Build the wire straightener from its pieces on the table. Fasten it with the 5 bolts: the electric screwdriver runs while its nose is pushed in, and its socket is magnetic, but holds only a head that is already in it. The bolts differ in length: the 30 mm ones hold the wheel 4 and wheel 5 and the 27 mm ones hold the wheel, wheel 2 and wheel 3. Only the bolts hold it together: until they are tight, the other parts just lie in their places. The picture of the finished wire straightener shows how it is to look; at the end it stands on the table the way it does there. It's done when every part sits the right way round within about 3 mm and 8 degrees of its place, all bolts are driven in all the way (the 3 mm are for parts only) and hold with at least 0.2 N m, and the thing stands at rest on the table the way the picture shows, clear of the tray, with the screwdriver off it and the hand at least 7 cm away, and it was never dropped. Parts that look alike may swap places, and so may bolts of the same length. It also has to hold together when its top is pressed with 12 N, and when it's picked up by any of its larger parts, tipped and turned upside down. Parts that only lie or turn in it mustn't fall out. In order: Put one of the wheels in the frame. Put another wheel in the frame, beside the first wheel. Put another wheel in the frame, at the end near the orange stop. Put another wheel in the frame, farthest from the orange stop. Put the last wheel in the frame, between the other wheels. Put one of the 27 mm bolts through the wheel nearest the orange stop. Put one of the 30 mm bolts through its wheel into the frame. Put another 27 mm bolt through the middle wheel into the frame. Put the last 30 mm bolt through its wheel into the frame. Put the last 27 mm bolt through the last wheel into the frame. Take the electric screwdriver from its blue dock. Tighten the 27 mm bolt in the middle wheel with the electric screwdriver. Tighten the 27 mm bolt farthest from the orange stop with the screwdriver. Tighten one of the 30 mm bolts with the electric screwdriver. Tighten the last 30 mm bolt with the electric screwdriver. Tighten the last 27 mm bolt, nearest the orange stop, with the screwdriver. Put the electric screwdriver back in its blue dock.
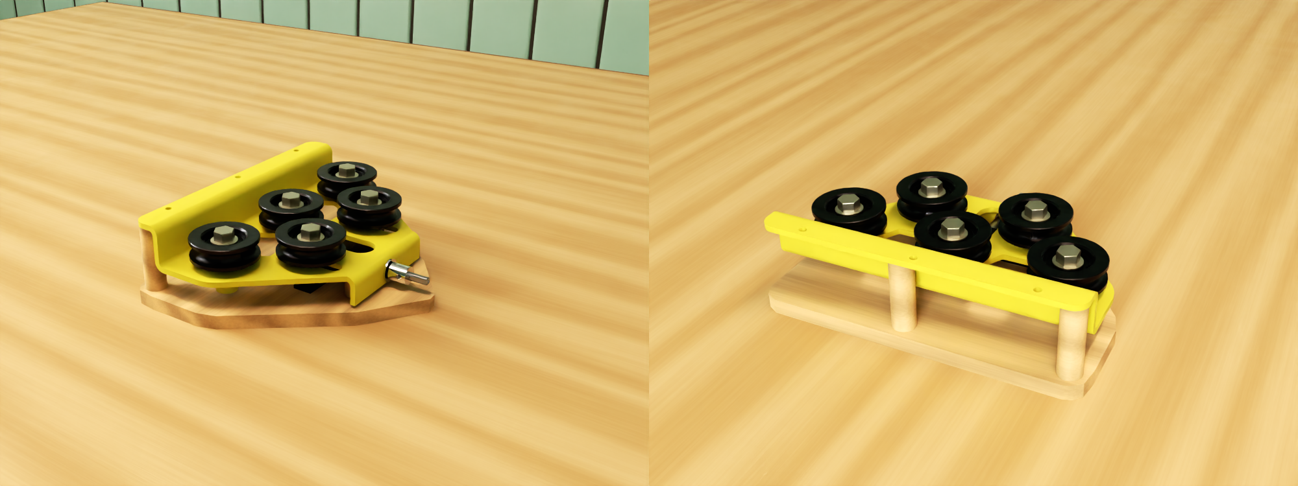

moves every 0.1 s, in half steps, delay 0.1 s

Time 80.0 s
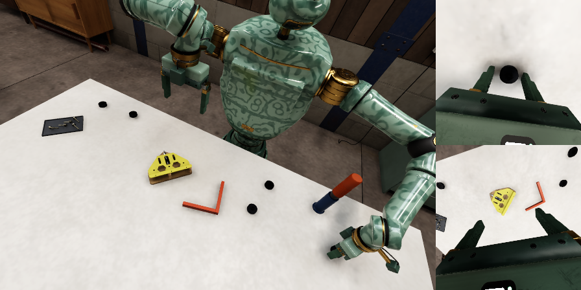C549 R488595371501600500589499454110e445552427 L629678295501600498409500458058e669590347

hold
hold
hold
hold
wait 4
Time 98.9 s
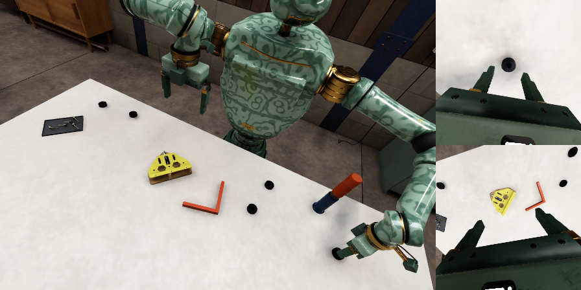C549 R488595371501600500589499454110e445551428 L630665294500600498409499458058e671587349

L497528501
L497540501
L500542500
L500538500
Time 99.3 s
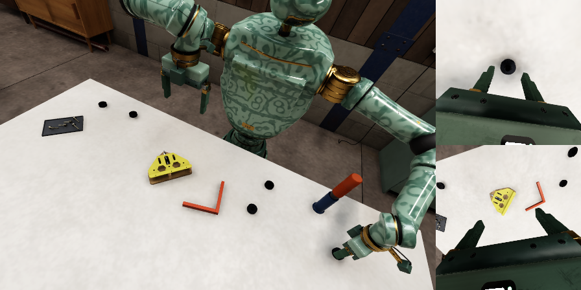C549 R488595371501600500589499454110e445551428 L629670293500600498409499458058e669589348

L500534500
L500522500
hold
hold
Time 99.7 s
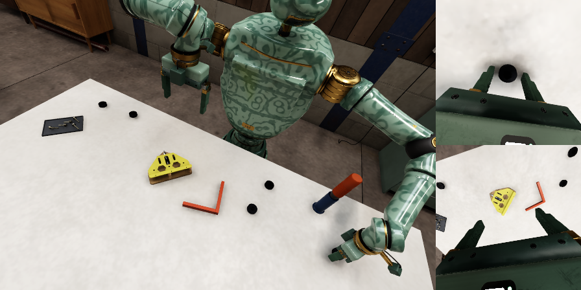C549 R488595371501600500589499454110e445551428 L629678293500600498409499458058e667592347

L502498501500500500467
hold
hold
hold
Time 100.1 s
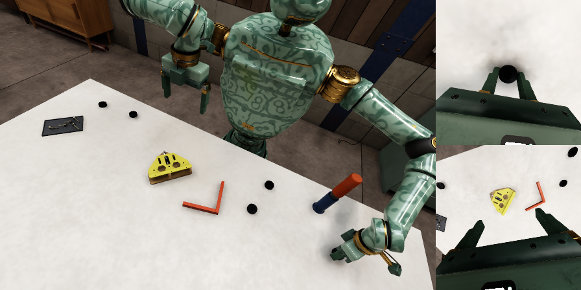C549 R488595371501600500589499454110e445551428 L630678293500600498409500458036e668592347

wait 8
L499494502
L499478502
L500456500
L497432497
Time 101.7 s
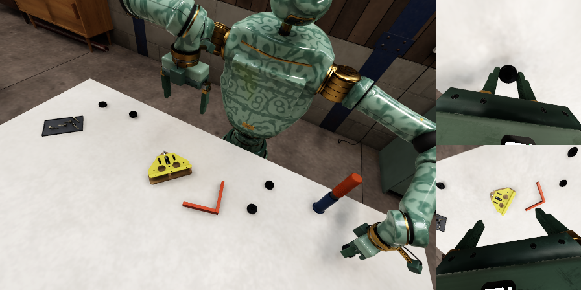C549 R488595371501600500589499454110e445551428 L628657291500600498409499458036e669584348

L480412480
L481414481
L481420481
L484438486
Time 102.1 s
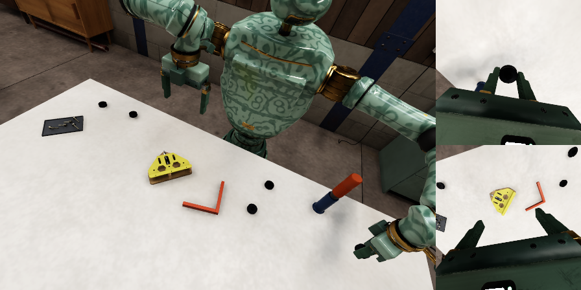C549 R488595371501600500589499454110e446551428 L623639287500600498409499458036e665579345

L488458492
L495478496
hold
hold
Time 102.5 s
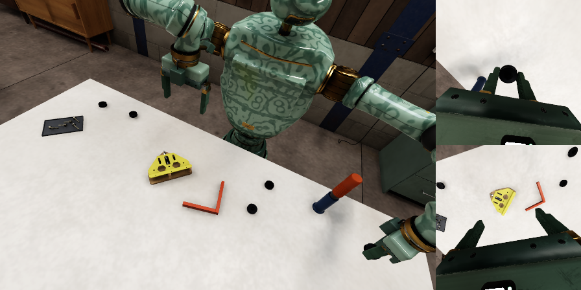C549 R488595371501600500589499454110e445551428 L621632285500600498409499458037e664577344

hold
hold
B500496500
B500486500
B500473500
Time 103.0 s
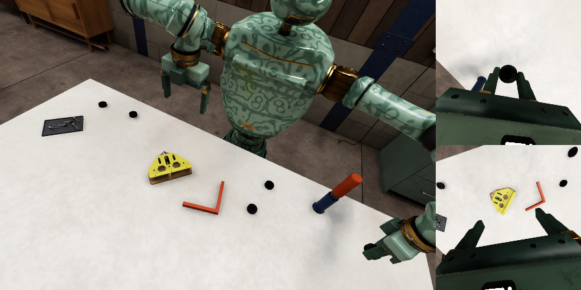C549 R487595372501600500589500454110e443551429 L621632285500600498409499458037e661577345

L494494504 B500461500
B500452500
B500445500
R499500502 B500441500
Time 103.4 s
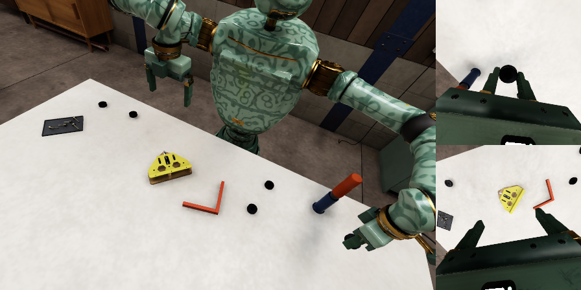C549 R471595380501600500589500454110e426551437 L605632293500600498409499458037e644577354

B499440500
B499442500
B500449499
B500457499
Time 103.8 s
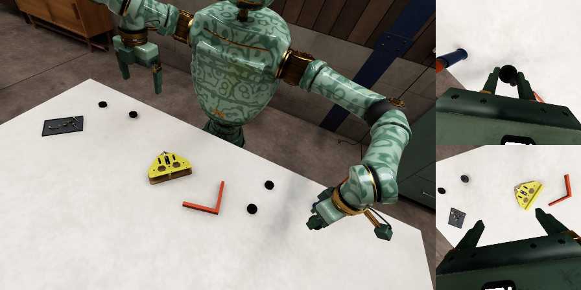C549 R448595391501600500589499454110e404551448 L582631304501600498409500458037e622577364

B500468500
B500481500
hold
hold
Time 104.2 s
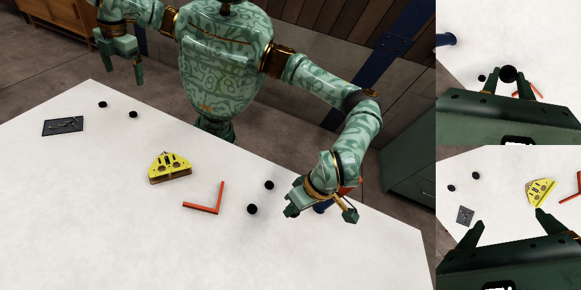C549 R437595396501600500588499453110e396551452 L571631309501600498409500458037e614577368

hold
hold
hold
hold
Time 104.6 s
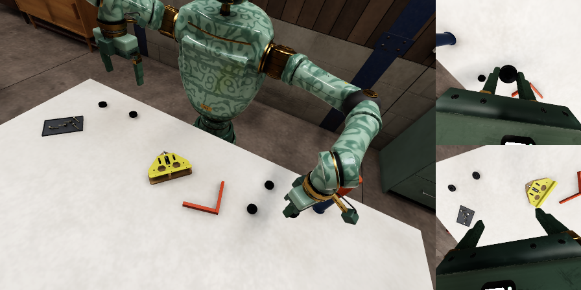C549 R438595396501600500588499453110e396551452 L572632309500600498409499458037e614577368

hold
hold
hold
hold
hold
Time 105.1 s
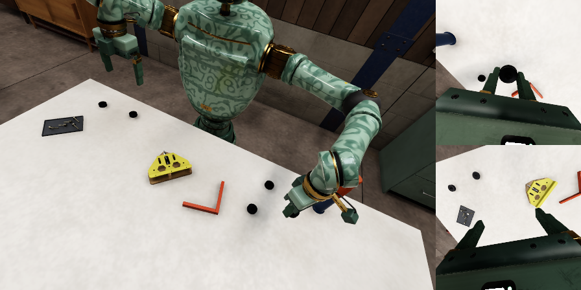C549 R438595396501600500588499453110e396551452 L572632309500600498409499458037e614577368

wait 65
R501500496498502495500 L492496504501504503500
R505502487496504488500 L476494508503512510500
R508506477492508480500 L457490512505520517500
R509508469488510474500 L443488516505526521500
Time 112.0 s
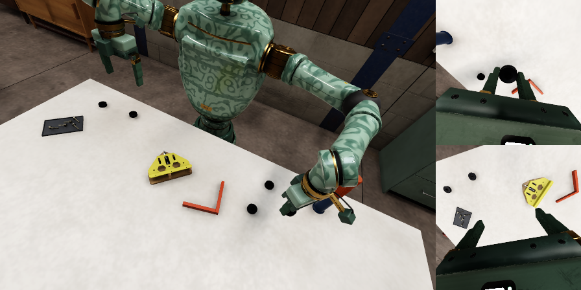C549 R439596393509600497587491451110e395554452 L567631310494600500406494465037e614577368

R510508465485510469460 L436484520506528524500
R512506462486512467460 L437484522506530524500
R512506462487512466460 L437482522506530525500
R513506462487512466478 L435484521503530527500
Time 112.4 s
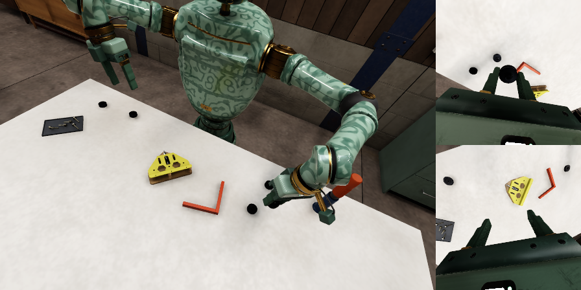C549 R442598385531594486577467446068e391563453 L553628315478597508403479486037e611577366

R513506464489510466500 L435484521503528527500
R513504464489510466500 L436484520501528528500
R513504462489510464500 L436484520501528528500
R513502464489510464500 L438484520501528528500
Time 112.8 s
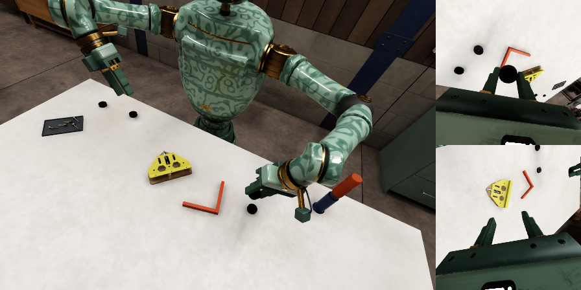C549 R445599377551582476562445444055e389573453 L539625319462591516408461505037e608579364

R511502464489510464500 L438482520498528529500
R511502464491508465500 L438480520496526530500
R511502464492508463500 L438478518496524530500
R511502464492508463500 L438480518496524530500
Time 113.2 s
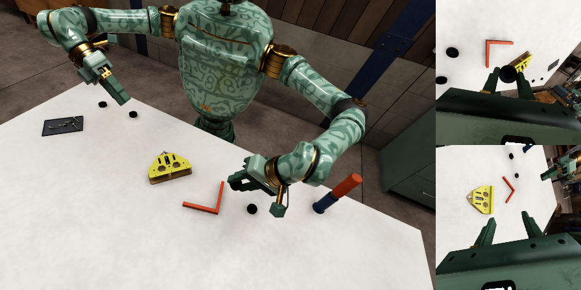C549 R447600368569565467541428445055e389583452 L525621323447582523422443524037e604582362

R508502465492508463500 L438482518493524531500
R508502465492506463500 L439480521493524531500
R508500465494506464500 L439480521493522531500
R508500465494506464500 L438482518490520533500e484514492
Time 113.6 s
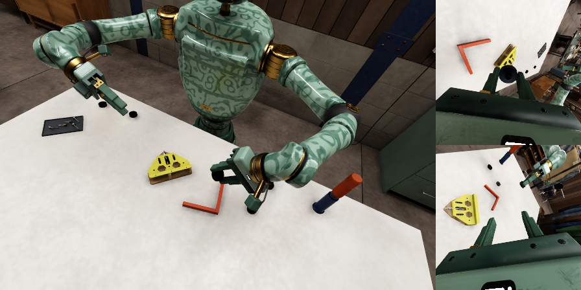C549 R449601360582542461518417447055e390594450 L512617327435570530442429539036e600585360

R508500467494504464500 L438482518490518535500
R508498467494504464500 L440480519490518535500
R508496467494504464500 L442478520489518532500
R507500469494504464500 L440480519488516534500
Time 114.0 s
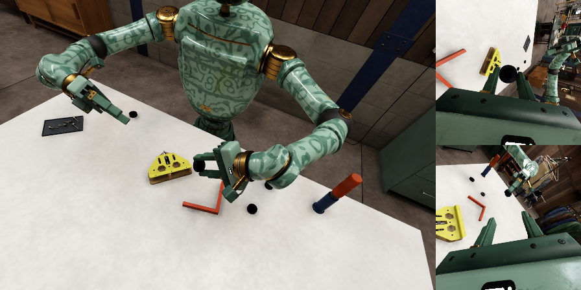C549 R451600353588518457494413451055e395605446 L498613331424555535467421552036e595589358

R504502472494502468500 L438480520488514534500
R501502479496502475500 L438482518487514536500
R502500488499502485500 L440480519485512535500
L440480519485510535500
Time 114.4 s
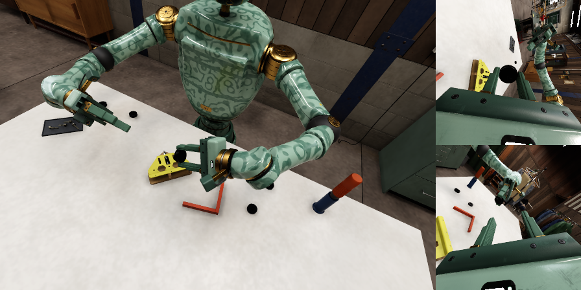C549 R451601348590500455477415453055e400612443 L485609335416538539493422562036e589596357

L442480520485510535500
L442482520485510535500
L440482519483508534500
L441480517483504536500
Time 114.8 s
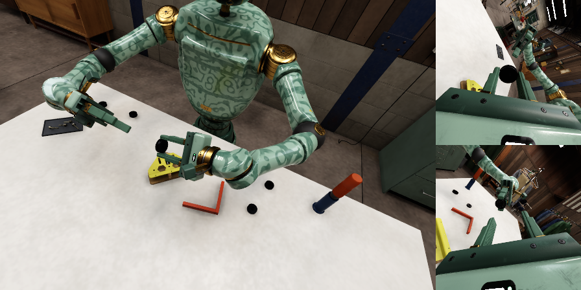C549 R451601348589500455476415453055e400612443 L472605339412521542517431570036e580603356

L443478518485504537500
L443480516485504535500
L450482514485502531500
L462486512489500524500
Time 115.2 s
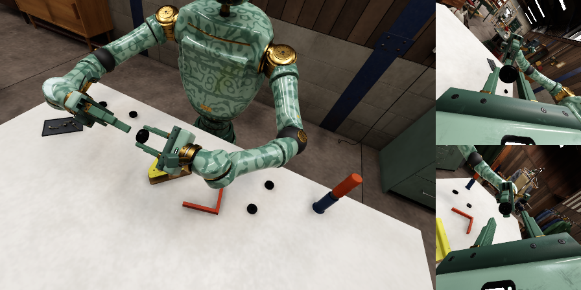C549 R451601348589500455477415453055e400612443 L460601342410503543535446576036e570610357

L478490509495500515500
L490494503
L499498502499500502500
hold
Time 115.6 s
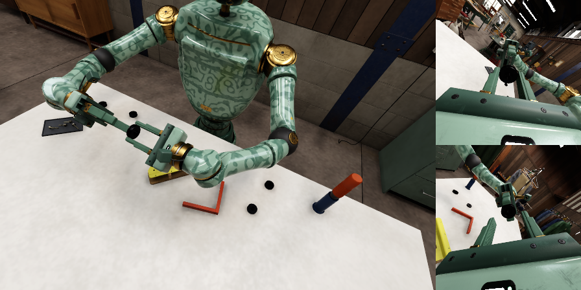C549 R451601348589500455477415453055e400612443 L457599343410498543538450578036e567612358

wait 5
R508498496
R520498490e508494488 L499498502
R533498486
R537498486
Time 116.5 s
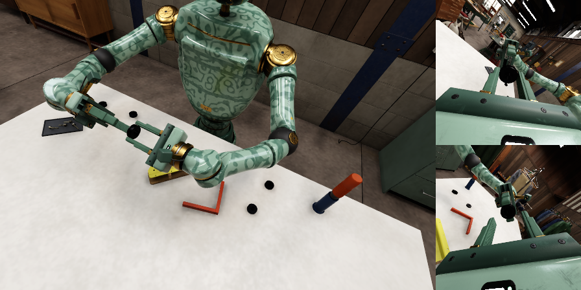C549 R454601346589500455477415453055e401611441 L457599343410498543538450578036e567612358

R534500489
R529498489
R522498493
hold
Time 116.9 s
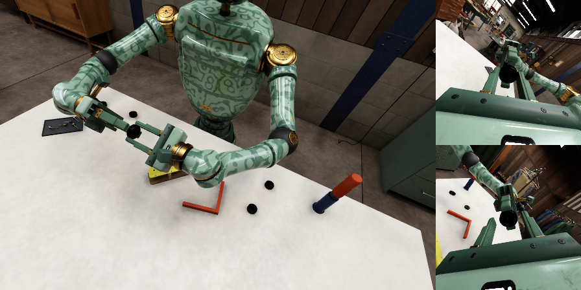C549 R461601343589500455477415453055e404612438 L457600343410498543538450578036e567612358

hold
hold
R499498502500498500469
hold
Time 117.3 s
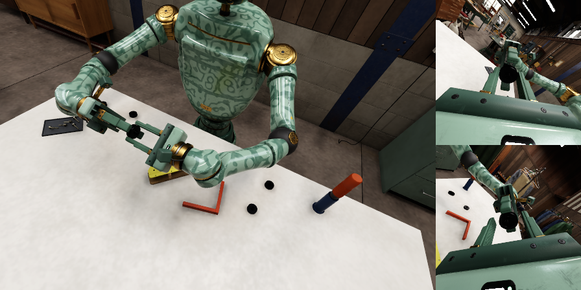C549 R461601343590500456477415453051e404612438 L457599343410498543538450578036e567612358

hold
hold
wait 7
L502500501500500500515
L502500501500500500513
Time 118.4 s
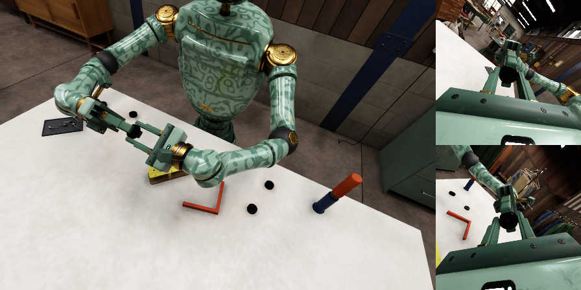C549 R461601343590500456477415453037e404611438 L457599343410498543538450578038e567612358

hold
L499498502
L499498502498500499540
L507498498498500499540
L520498490500500500540
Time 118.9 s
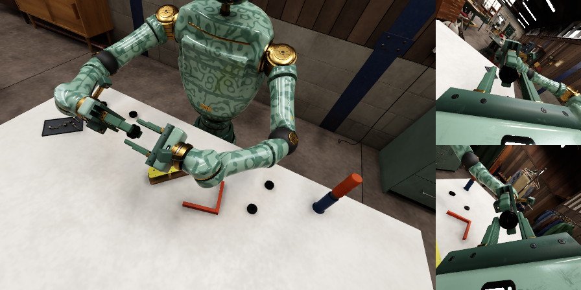C549 R461601343590500456477415453037e404611438 L457600343410498543538451578049e568611358

L527498489500500500540
L527500490500502500540
L519500494500502500540
L509498499500500500531
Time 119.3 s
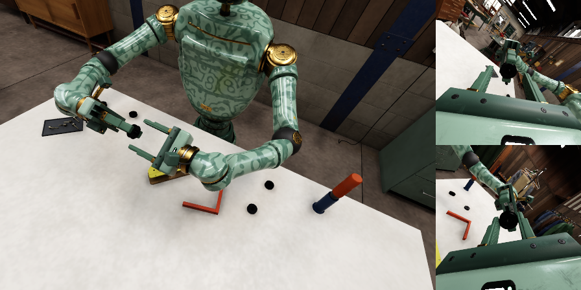C549 R461601343590500456477415453037e404611438 L462600341410498544539450578090e571611358

hold
hold
hold
hold
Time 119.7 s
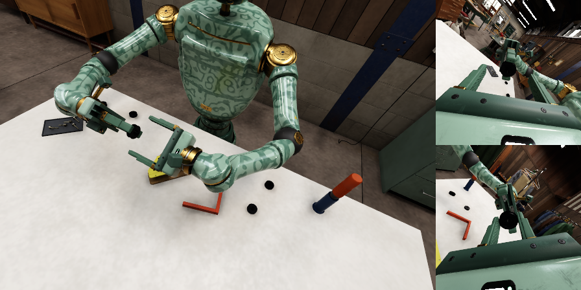C549 R461601343590500456477415453037e404611438 L463599340410498543538450578089e571611358

hold
hold
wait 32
R502500501 L500502500
R499508497502500507500 L496516501492500499500
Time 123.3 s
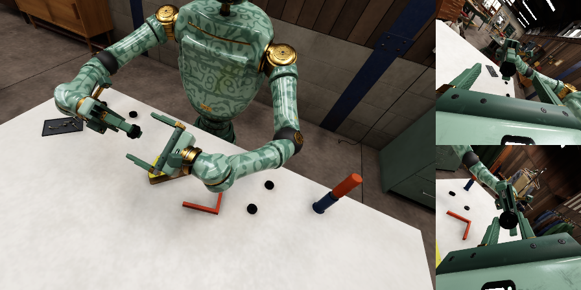C549 R461601343590500456477415453037e404611437 L463600340410498543538450578110e571611358

R496518494505500515500 L487534500482500496500
R491528490511500523500 L482548498473502492500
R488536487513500528500 L478558496467502490500
R486538485515502531500 L476564496465504492500
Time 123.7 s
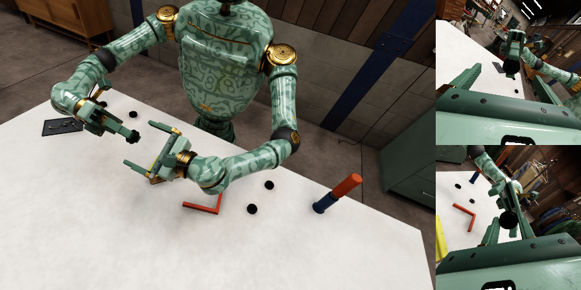C549 R459607341589516457490416447037e403606435 L459609340411510544538463585110e567611358

R486542486516502531500 L477566494465504492500
R483542488516500531500 L477564492464506489500
R485542488514500533500 L477564492464506489500
R485538488514500533500 L476562496465508490500
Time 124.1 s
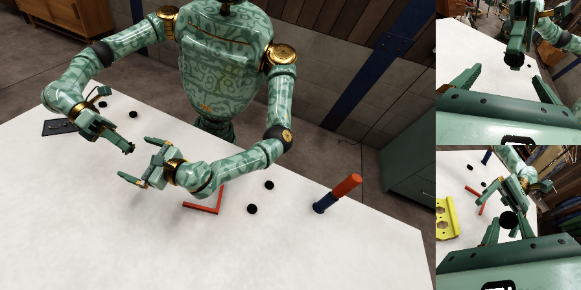C549 R456616338582541460508422438037e405598431 L454624338414527543540484590110e560609358

R485536488513500528500 L478558496467508490500
R488526492511500523500 L482546496475508493500
R491518495507500517500 L488534498483504494500
R496508499503500510500 L494516500491502497500
